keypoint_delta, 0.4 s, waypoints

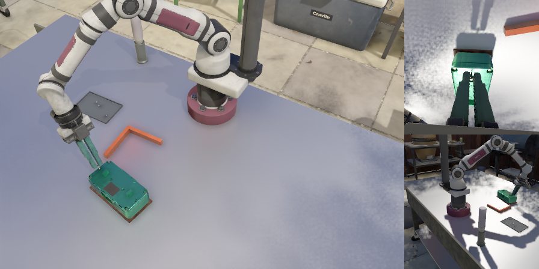R -307 851 606, 29 91 -29, 70 0 71, 6. Camera 936, -1 77 64, 100 1 0

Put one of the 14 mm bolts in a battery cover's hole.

R500505500503500503497500497
